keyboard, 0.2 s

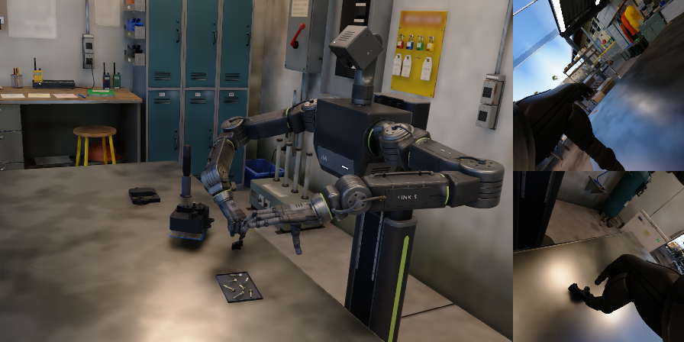R -21 654 1481, 2 100 1, 74 -1 -68, 14, tips 13 21 105, 13 57 105, 5 37 61, -8 34 54, -17 33 50. L 58 442 980, -42 90 -3, 90 43 6, 81, tips 12 28 93, 18 -106 93, 3 -106 95, -10 -106 92, -25 -102 73. Base. Camera 699, 2 28 96, 100 -6 0

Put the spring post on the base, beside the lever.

R> f1 middle 0 0 1 ring 0 0 1
